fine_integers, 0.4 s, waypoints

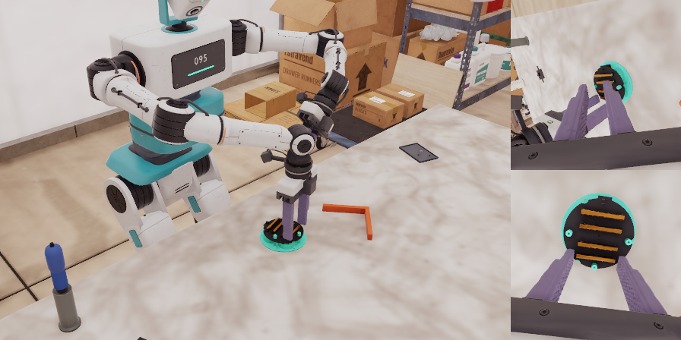R 537 -58 48, 0 1 -100, -14 99 1, 67. L 449 38 159, 0 -71 -71, 0 71 -71, 24. Base. Camera 1202 -1010 911, -55 66 -51, 76 65 1
53746,-5790,4828,-2214,31304,112,6652,44912,3753,15924,46,28975,-11994,2388,0,0,0

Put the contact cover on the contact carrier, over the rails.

53787,-7868,8354,-55,31473,91,6052,44904,3755,15929,48,28972,-11999,2388,0,3,4
